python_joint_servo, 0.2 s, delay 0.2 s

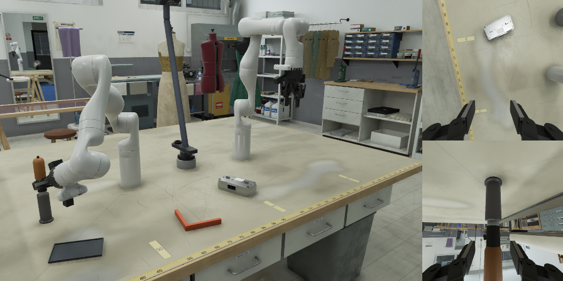R joints -37 55 -7 86 45 97 26, 247 -694 160, -88 -23 -43, 25 -97 0, 58. L joints 28 12 22 81 -4 88 -88, 457 257 373, 0 1 -100, -99 14 0, 58. Camera 1424 -866 599, -78 56 -27, 58 81 0
right.servo_j([-0.637, 0.953, -0.114, 1.493, 0.786, 1.690, 0.446])
right.gripper.move(0.058)
left.servo_j([0.482, 0.217, 0.387, 1.416, -0.075, 1.527, -1.532])
left.gripper.move(0.058)

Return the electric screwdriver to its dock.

right.servo_j([-0.624, 0.958, -0.114, 1.463, 0.779, 1.716, 0.455])
left.servo_j([0.480, 0.217, 0.387, 1.416, -0.076, 1.528, -1.531])
